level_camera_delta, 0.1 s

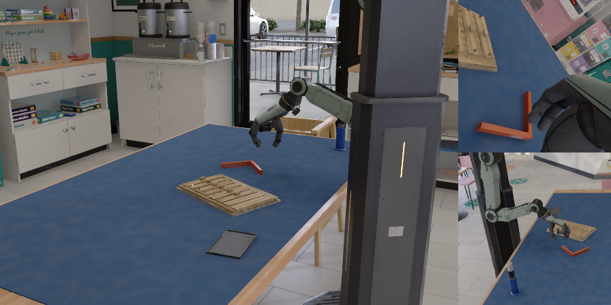R 145 520 1917, 3 98 22, -98 -2 19, 45, tips 20 26 148, 30 90 149, 8 90 149, -13 49 77. Base. Camera 637, 0 28 96, 100 1 0

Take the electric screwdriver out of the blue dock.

R530496520487513502515t499491501i501505501m500506501r500500502 B500500500
